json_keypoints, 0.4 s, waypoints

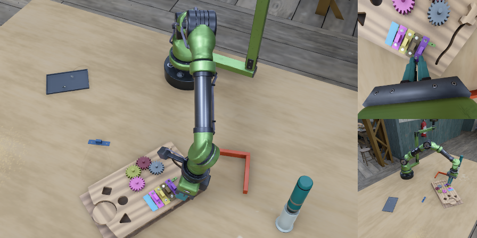R 471 194 46, 3 -22 -98, -99 -14 0, 10. Camera 936 397 993, -57 -26 -78, -42 91 0
{"arm": {"points": [466.7, 219.7, 162.6, 485.8, 195.6, 45.6, 455.8, 191.5, 45.5]}}

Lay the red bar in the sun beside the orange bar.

{"arm": {"points": [465.7, 200.2, 183.7, 493.4, 176.4, 66.4, 441.3, 173.3, 66.4]}}
